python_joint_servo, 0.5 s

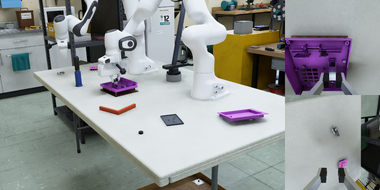R joints -27 12 13 129 -43 50 -144, 549 -548 178, -14 -46 -88, -29 -83 48, 22. L joints 95 31 -49 133 44 34 -73, 431 14 83, 0 0 -100, 100 9 0, 13. Camera 1186 1633 555, -48 -82 -31, -86 51 -4
right.servo_j([-0.463, 0.204, 0.222, 2.253, -0.747, 0.874, -2.515])
right.gripper.move(0.022)
left.servo_j([1.666, 0.542, -0.848, 2.317, 0.773, 0.589, -1.269])
left.gripper.move(0.013)

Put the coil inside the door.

right.servo_j([-0.733, 0.351, 0.172, 2.282, -0.708, 0.395, -3.190])
left.servo_j([1.667, 0.541, -0.848, 2.317, 0.772, 0.590, -1.268])
left.gripper.move(0.000)
